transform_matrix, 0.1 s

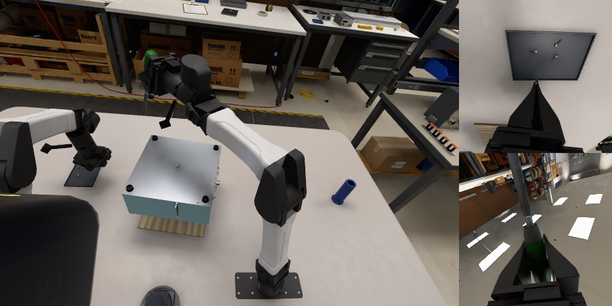R 486 90 1165, 64 76 14, -77 63 11, 29. L 431 326 808, 4 -9 -99, 99 -14 6, 1. Camera -126 -86 1497, 70 -11 -71, -4 -99 12
right matrix: 0.003 -0.769 0.639 0.486 0.175 0.630 0.757 0.090 -0.985 0.109 0.136 1.165; gripper: 0.029
left matrix: 0.147 0.988 0.044 0.431 0.986 -0.143 -0.090 0.326 -0.083 0.056 -0.995 0.808; gripper: 0.001

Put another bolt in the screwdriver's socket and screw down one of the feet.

right matrix: 0.021 -0.822 0.569 0.491 0.283 0.550 0.786 0.095 -0.959 0.144 0.244 1.178; gripper: 0.019
left matrix: -0.058 0.995 0.079 0.431 0.984 0.071 -0.165 0.317 -0.169 0.068 -0.983 0.816; gripper: 0.000
